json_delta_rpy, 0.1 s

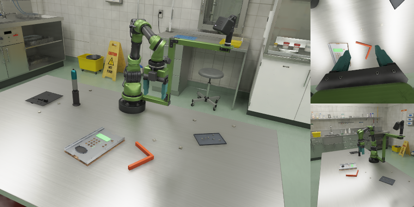R 303 262 275, -4 0 -100, 3 100 0, 74. Camera 1200 601 703, -84 -31 -44, -38 92 7

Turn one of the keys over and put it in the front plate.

{"arm": {"position": {"x": -2.7, "y": 1.2, "z": -15.5}, "rotation": {"roll": -0.1, "pitch": 3.9, "yaw": -2.5}, "grip": 0.51}}
